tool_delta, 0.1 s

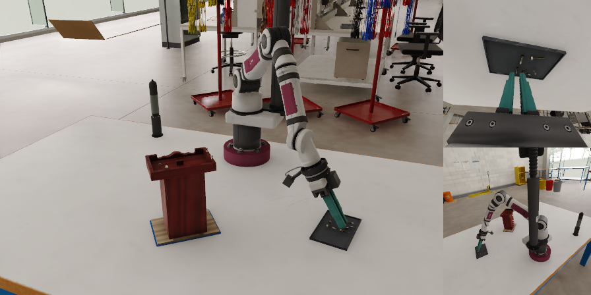R 299 614 883, 45 86 -22, 43 0 90, 10. Camera 649, -1 41 91, 100 2 0

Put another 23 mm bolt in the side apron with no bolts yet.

R503501503500500500500
